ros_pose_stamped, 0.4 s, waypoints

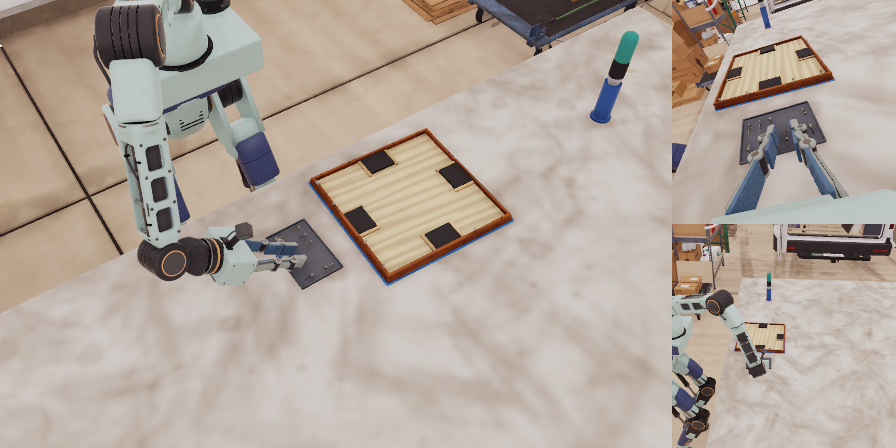R 500 -21 36, 3 82 -57, 100 -4 0, 23. Base. Camera 1208 -375 1099, -53 34 -78, 56 83 -1
pose: {position: {x: 0.4998, y: -0.0209, z: 0.0358}, orientation: {x: -0.639, y: -0.615, z: -0.334, w: 0.321}}
gripper: {position: 0.0231}
base: {forward: 0.0000, left: 0.0000, turn_left: 0.000}

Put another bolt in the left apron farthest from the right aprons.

pose: {position: {x: 0.4998, y: -0.0209, z: 0.0338}, orientation: {x: -0.637, y: -0.618, z: -0.330, w: 0.321}}
gripper: {position: 0.0171}
base: {forward: 0.0000, left: -0.0001, turn_left: 0.000}
